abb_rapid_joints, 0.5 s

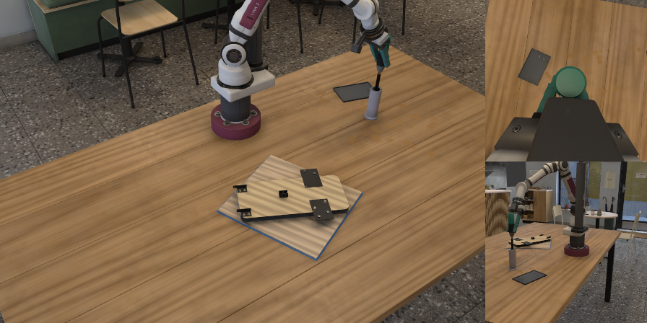R joints -54 20 104 21 42 -72, 221 424 219, -2 49 -87, 100 4 1, 30. Camera 1183 -754 1045, -63 42 -65, 55 83 0
MoveAbsJ [-53.6,19.7,104.4,20.5,41.8,-72.0], vmax, fine, tool0;
g_MoveTo 29.6;

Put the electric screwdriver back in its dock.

MoveAbsJ [-53.9,25.9,109.2,33.9,31.2,-81.3], vmax, fine, tool0;
g_MoveTo 0.0;
